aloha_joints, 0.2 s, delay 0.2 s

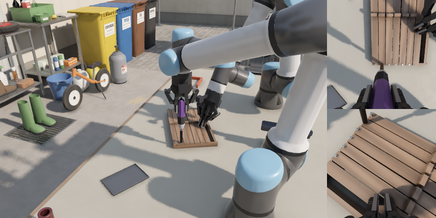R joints 35 12 142 178 80 -23, 323 -18 813, 22 38 -90, 87 -50 0, 9. L joints 24 -8 120 112 90 140, 376 136 954, 0 0 -100, -89 -45 0, 29. Camera 72 1046 1454, 34 -82 -47, -93 -38 -2
[0.412, -0.139, 2.101, 1.961, 1.573, 2.445, 0.34, 0.614, 0.202, 2.484, 3.109, 1.389, -0.395, 0.10]

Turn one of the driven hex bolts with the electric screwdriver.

[0.410, -0.137, 2.104, 1.968, 1.572, 2.444, 0.21, 0.616, 0.226, 2.486, 3.128, 1.390, -0.393, 0.11]
